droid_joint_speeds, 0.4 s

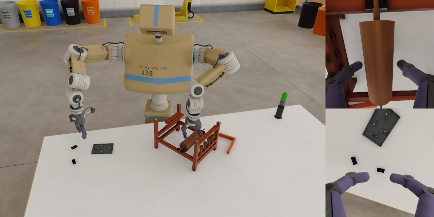R joints 114 28 -128 68 -72 26 90, 488 -360 151, 0 -3 -100, 79 61 -1, 35, tips 0 -26 130, 0 25 131. L joints 111 19 -127 98 -58 14 -140, 413 204 86, 0 -1 -100, -60 -80 1, 67, tips 0 42 146, 0 -42 147. Torso joints 456. Base. Camera 1474 107 1006, -82 -5 -56, -6 100 1

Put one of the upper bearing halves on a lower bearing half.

[0.00, 0.00, 0.00, 0.00, 0.00, 0.00, 0.00, 0.72, 0.000, 0.000, 0.000, 0.000, 0.000, 0.000, 0.14, 0.03, 0.05, 0.06, -0.08, 0.10, 0.02, 0.41, 0.000, 0.009, 0.000, 0.000, -0.005, 0.000, 0.000, 0.000, 0.000, 0.000]
